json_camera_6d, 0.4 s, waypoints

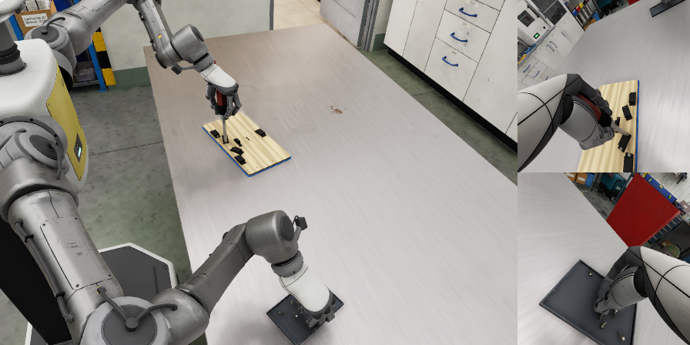R 118 308 834, 2 72 69, 70 48 -52, 0, tips 19 45 122, 20 57 122, 7 48 70, -11 45 62. L -111 -187 1191, -2 73 68, -92 -27 27, 19, tips 15 -30 133, 26 -64 135, 6 -67 134, -11 -46 60. Base. Camera 794, 0 -74 -67
{"right": {"position": [0.118, 0.308, 0.834], "rotation": [0.711, -0.500, 0.494, 0.702, 0.481, -0.525], "gripper": 0.000, "thumb": [0.019, 0.045, 0.122], "index": [0.020, 0.057, 0.122], "middle": [0.007, 0.048, 0.070], "ring": [-0.011, 0.045, 0.062]}, "left": {"position": [-0.111, -0.187, 1.191], "rotation": [-0.380, 0.627, -0.680, -0.925, -0.273, 0.266], "gripper": 0.019, "thumb": [0.015, -0.030, 0.133], "index": [0.026, -0.064, 0.135], "middle": [0.006, -0.067, 0.134], "ring": [-0.011, -0.046, 0.060]}, "base": [0.000, 0.000, 0.000]}

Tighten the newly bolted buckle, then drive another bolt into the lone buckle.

{"right": {"position": [0.118, 0.309, 0.835], "rotation": [0.712, -0.499, 0.494, 0.702, 0.482, -0.524], "gripper": 0.000, "thumb": [0.017, 0.049, 0.120], "index": [0.020, 0.054, 0.122], "middle": [0.007, 0.048, 0.070], "ring": [-0.011, 0.044, 0.063]}, "left": {"position": [-0.111, -0.181, 1.197], "rotation": [-0.380, 0.627, -0.680, -0.925, -0.274, 0.264], "gripper": 0.004, "thumb": [0.005, -0.058, 0.122], "index": [0.023, -0.051, 0.130], "middle": [0.006, -0.056, 0.130], "ring": [-0.011, -0.045, 0.061]}, "base": [0.000, 0.000, 0.000]}
